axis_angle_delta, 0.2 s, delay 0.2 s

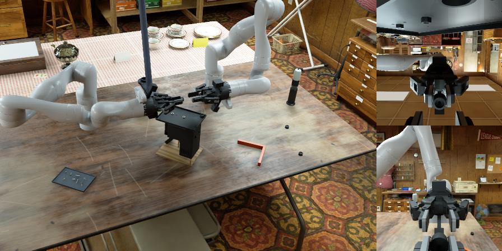R 420 -43 294, 0 100 -1, 100 0 0, 18. L 420 46 295, 0 -100 0, 100 0 0, 34. Camera 1738 -632 1211, -73 36 -58, 41 91 5

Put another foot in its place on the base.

right position: 0.0 0.8 0.0; rotation: 0.96 -0.08 -0.27 0.3; gripper: 0.0
left position: 0.0 0.0 0.0
